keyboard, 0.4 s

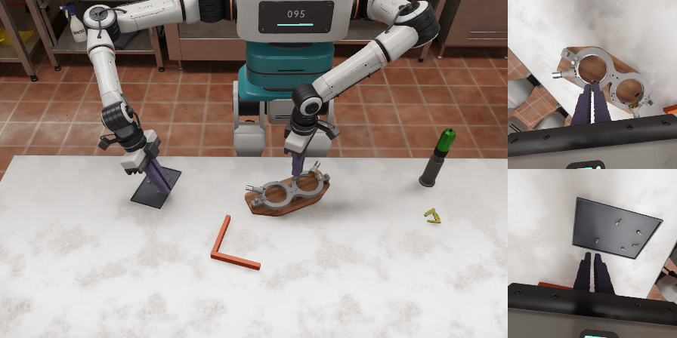R -248 947 777, 36 92 -14, 24 5 97, 8. L 129 912 818, -1 100 1, -45 0 -90, 6. Base. Camera 984, 0 74 67, 100 0 0

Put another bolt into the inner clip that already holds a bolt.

R> a15 f3 w4 i3 e9 j1 L> x2
